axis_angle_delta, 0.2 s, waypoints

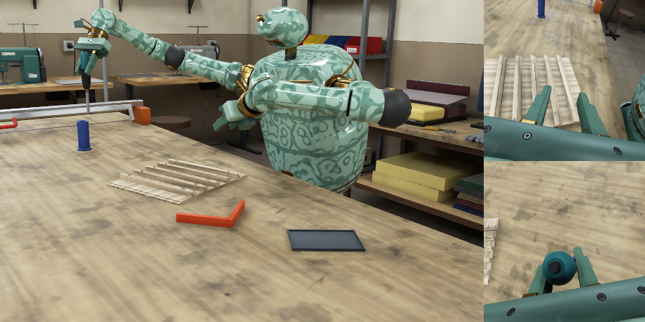R 690 -469 277, 51 30 -80, 50 -86 0, 29. L 512 130 173, 0 -85 -53, -100 0 -1, 40. Base. Camera 1255 1238 439, -57 -78 -26, -81 58 2

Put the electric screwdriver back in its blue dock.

right position: 2.0 -0.6 -4.2; rotation: -0.22 -0.43 0.88 0.5; gripper: 0.1
left position: 0.0 0.0 0.0; rotation: -0.85 0.40 -0.34 0.7
base: 0.0 0.0 0.0
